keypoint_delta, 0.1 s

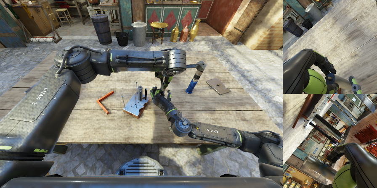R 115 421 376, 26 0 96, -96 -1 26, 58, tips 15 10 124, 24 83 126, 7 83 125, -9 41 62, -21 38 57. L 121 374 386, 0 100 0, 0 0 -100, 19, tips 15 -25 124, 23 -58 125, 5 -60 125, -10 -42 56, -21 -41 51. Base. Head 0 50. Camera 563, 0 77 64, 100 0 0

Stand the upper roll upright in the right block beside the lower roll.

R499499494t500499500i500500500m500500500r500500501l500500500 L500498500500500515500500485t502476493i498511496m500512495r500500500l500500499 B500500500
